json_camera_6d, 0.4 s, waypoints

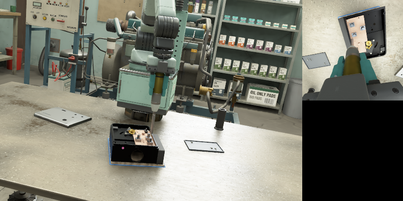R 21 -31 1131, -13 96 26, -99 -10 -14, 34. Camera 501, 14 -96 -26
{"arm": {"position": [0.021, -0.031, 1.131], "rotation": [0.106, 0.276, -0.955, -0.986, -0.097, -0.137], "gripper": 0.034}}

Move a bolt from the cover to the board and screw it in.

{"arm": {"position": [0.021, -0.026, 1.137], "rotation": [0.106, 0.276, -0.955, -0.986, -0.097, -0.137], "gripper": 0.001}}
